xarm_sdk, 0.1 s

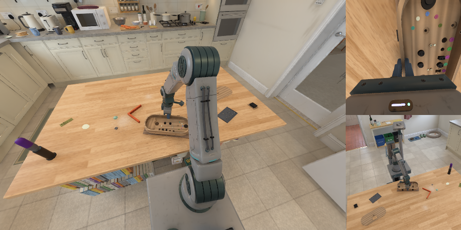R 530 17 48, 0 1 -100, -93 37 0, 8. Base. Head -15 49. Camera -1 130 679, 64 -17 -75, -26 -97 0
arm.set_servo_cartesian([530.3, 17.4, 48.2, 179.8, 0.3, -111.5])
arm.set_gripper_position(59)
base.move(0.0, 0.0, 0.0)
head.move(-15.2, 48.6)

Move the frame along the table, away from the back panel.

arm.set_servo_cartesian([530.3, 17.4, 43.2, 179.3, 0.4, -111.5])
arm.set_gripper_position(3)
